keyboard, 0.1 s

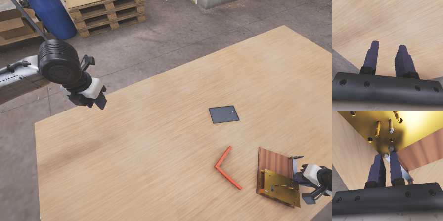R 554 603 1, 3 100 3, -70 0 71, 12. L -240 384 235, -1 100 0, 99 1 -16, 32. Base. Head 2 62. Camera 659, 0 88 47, 100 0 0

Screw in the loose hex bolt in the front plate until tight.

R> x12
